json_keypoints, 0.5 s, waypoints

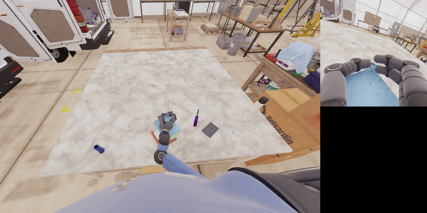R 637 -106 222, 96 -21 -20, -17 -96 24, 6, tips 0 -17 159, 15 9 158, -15 14 160. Base. Head -4 51. Camera 128 -9 959, 62 -4 -78, -7 -100 0
{"arm": {"points": [522.1, -80.0, 245.1, 639.2, -93.1, 218.6, 634.8, -118.3, 224.8], "thumb": [0.0, -17.1, 158.9], "index": [15.2, 9.3, 158.0], "middle": [-15.2, 14.1, 160.0]}, "base": [0.0, 0.0, 0.000], "head": [-0.066, 0.896]}

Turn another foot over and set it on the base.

{"arm": {"points": [523.1, -83.3, 235.0, 639.6, -99.4, 209.2, 636.3, -118.5, 213.9], "thumb": [0.0, -12.4, 156.3], "index": [15.2, 9.3, 158.1], "middle": [-15.2, 6.8, 156.4]}}
